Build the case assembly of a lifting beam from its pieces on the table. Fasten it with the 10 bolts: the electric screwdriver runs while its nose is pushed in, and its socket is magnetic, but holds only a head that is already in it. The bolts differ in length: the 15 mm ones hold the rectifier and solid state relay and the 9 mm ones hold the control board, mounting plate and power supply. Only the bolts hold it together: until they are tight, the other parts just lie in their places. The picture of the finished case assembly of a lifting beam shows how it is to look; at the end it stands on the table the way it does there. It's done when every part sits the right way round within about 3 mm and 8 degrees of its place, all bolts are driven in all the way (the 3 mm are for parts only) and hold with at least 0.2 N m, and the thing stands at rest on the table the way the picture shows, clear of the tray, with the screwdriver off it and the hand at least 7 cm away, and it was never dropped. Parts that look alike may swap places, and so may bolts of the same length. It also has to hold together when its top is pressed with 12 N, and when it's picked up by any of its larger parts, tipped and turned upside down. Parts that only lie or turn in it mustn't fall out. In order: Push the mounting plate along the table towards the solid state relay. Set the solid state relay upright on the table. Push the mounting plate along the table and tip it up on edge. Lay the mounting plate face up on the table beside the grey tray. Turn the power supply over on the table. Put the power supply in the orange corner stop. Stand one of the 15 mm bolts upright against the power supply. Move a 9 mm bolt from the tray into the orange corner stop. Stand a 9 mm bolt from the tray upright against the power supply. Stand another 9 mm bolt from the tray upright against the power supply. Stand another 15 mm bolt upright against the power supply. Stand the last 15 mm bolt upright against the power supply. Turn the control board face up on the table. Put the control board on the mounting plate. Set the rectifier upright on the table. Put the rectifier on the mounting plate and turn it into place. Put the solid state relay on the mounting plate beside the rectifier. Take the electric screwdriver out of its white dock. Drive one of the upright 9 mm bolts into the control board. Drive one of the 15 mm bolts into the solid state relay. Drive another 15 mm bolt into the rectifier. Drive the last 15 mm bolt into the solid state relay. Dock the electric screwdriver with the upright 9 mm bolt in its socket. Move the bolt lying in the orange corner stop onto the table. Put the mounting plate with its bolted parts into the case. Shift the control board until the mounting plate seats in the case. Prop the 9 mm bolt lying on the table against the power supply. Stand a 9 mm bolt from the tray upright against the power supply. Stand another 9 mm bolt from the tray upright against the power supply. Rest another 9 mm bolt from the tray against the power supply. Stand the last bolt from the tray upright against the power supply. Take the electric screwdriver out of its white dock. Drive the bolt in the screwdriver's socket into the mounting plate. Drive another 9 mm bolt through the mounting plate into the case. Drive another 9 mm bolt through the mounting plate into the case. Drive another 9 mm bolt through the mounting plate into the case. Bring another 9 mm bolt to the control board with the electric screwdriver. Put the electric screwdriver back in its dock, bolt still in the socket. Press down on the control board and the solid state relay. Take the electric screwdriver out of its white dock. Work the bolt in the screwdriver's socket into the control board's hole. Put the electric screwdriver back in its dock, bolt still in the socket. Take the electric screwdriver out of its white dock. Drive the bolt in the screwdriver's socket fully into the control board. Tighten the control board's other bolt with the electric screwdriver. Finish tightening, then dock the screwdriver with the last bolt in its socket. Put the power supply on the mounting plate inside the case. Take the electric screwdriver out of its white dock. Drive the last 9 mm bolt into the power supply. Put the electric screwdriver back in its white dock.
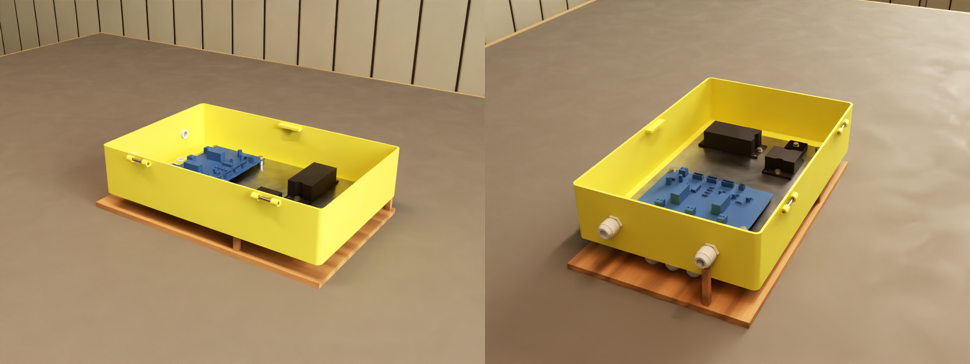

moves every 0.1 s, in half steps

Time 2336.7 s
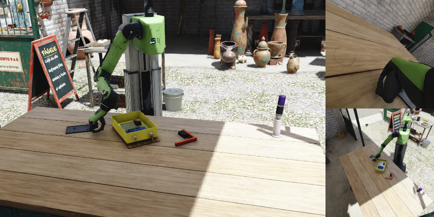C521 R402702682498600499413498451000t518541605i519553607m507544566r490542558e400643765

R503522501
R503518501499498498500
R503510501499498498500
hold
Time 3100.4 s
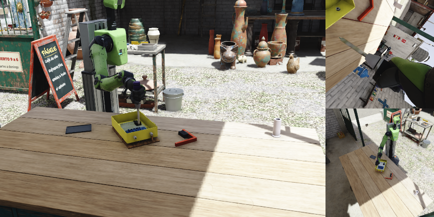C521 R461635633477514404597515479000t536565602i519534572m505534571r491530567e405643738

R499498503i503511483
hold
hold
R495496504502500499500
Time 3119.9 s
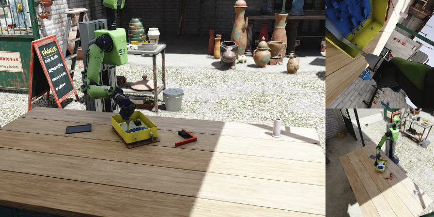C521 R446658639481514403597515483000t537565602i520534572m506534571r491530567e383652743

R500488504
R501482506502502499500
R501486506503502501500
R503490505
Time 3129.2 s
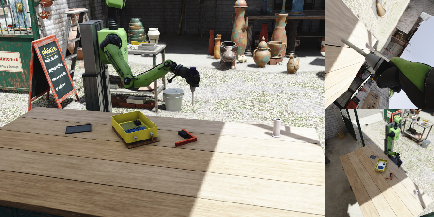C521 R542633688520515403596515522000t537566601i519535572m506534571r491530567e447648751

R423500439500516500500
R430500447500514500500m499509485
R453500467500510500500
R479500488r499511483
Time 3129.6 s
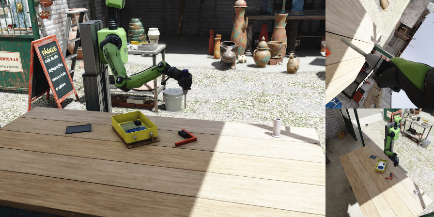C521 R529634678511514402598515513000t537566601i519535572m505534571r492530567e436646744

R493498499
hold
hold
Rm500509485
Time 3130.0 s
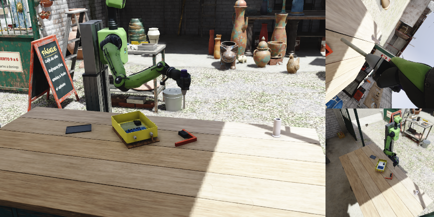C521 R527633677510514402598515513000t537566601i519535572m505534571r491530567e435646743

hold
hold
R499498503
hold
R503502492
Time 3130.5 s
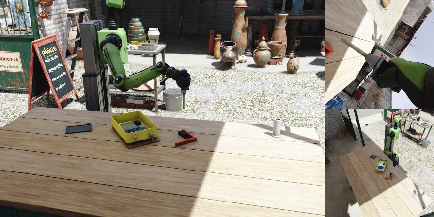C521 R527633677510514401598515512000t537566601i519535572m505534571r491530567e435645743

R508508474503502501500
R508522456t497507497r499511484
R505540445
R500556449
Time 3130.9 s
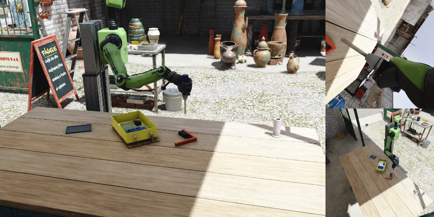C521 R528639666509514401598515511000t537565603i519535572m505534571r491530567e438644743

R497566461m501509485
R498568477502496499500
R498562487502494499500t497507495
R500552496500494500500
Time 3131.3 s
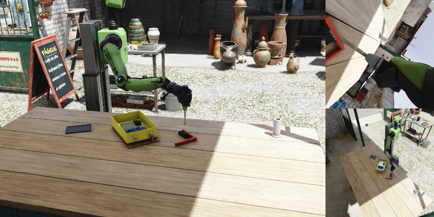C521 R528652661511514402598515513000t537565602i519535572m506534571r491530567e438645744

R501540502
R501528506503496501500
R501520506m500509485
R501514506r498511484
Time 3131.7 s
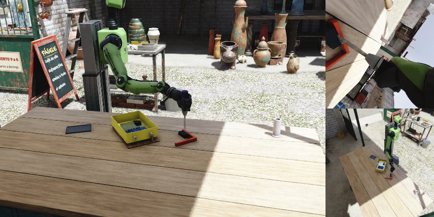C521 R528658661513514402598515515000t537566602i519535572m506534571r491530567e438646745

hold
hold
hold
hold
Rr499511484
Ri503510482
Rm499509485
hold
hold
hold
hold
hold
Rm500509485
hold
hold
Rr500511484
hold
Rt497506497i502511483
hold
Rr499511484
Rm500509485
hold
hold
hold
Rt497506496
hold
hold
hold
hold
hold
hold
Rr498511484
hold
hold
hold
Rm501509485
Rr499511484
hold
hold
Rt498505497
hold
Rm500509485
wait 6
Rr500511484
Rm499509484
hold
hold
Rt497505497
Rr499511484
hold
hold
Rm500509485
hold
R501500515502498499500t497506497
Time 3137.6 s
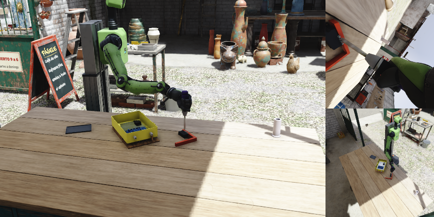C521 R528658661513514402598515515000t537565601i520534572m505534571r491530567e438647745

R500502533500494500500
R497504541500492500500
R497506535
R498508523503496501500
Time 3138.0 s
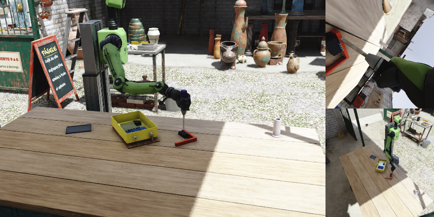C521 R527659667517514403597515519000t537565602i520534572m505534571r491530567e433649745

R502512513
R501514506502498499500
R502512504502498499500
R500510504m501509485
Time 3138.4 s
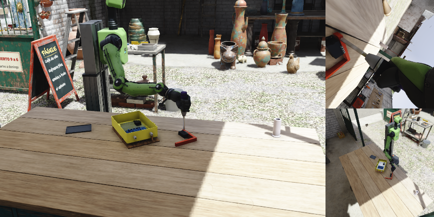C521 R528662667519514403597515521000t537565602i520534572m505534571r491530567e433650746

R501506506
Rr498511484
R500506504
hold
hold
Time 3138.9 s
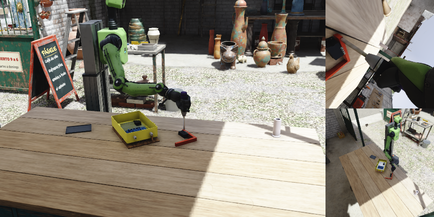C521 R528662668519514403597515521000t537565602i519534572m506534571r491530567e433651746

hold
Rm500509485r499511484
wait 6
Rr500511484
hold
hold
hold
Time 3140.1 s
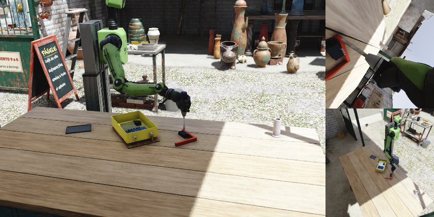C521 R528662668519515403597515521000t537565602i519534572m506534571r491530567e433651746

Rt497507496
hold
hold
R499502498
R499496498m500509485r499511484
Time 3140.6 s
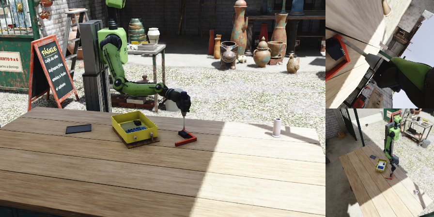C521 R528662668519515403597515521000t537565602i519534572m506534571r491530567e433651746

R500490496
R499484485500504500500
R500478471500506500500
R500484467500506500500
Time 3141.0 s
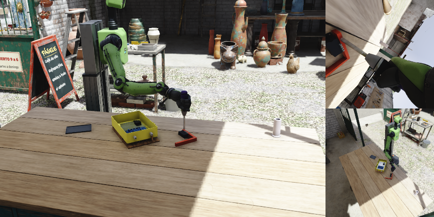C521 R528660665516514402597515518000t537565602i519535572m506534571r491530567e435649745

R502494468500506500500
R502500481
R502500495
hold
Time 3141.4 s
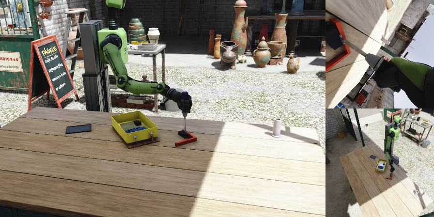C521 R528660660514514402598515516000t537565602i519535572m506534571r491530567e439647745

hold
hold
hold
hold
Rm499509485
hold
hold
hold
hold
Rr498511484
hold
Rm500509485
hold
Rr499511484
hold
hold
hold
hold
Rm501509485
hold
hold
Rr499511484
hold
hold
hold
hold
hold
Rm500509484r500511484
hold
hold
hold
Rr499511484
hold
hold
Ri503511483m499509485
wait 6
Rm500509485
hold
Ri502511483r498511484
hold
hold
